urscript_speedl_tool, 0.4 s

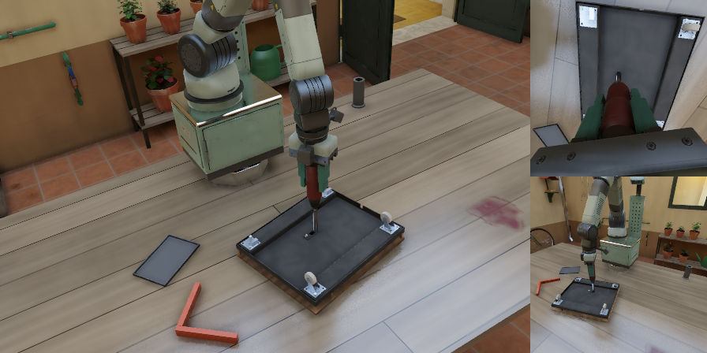R 51 695 929, 0 100 0, 86 1 -51, 35. Camera 869, -5 58 81, 100 9 0

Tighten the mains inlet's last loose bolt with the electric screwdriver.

speedl(in_tool([0.000, 0.000, 0.000, 0.00, 0.00, 0.00]), a=5)
rq_move(254)
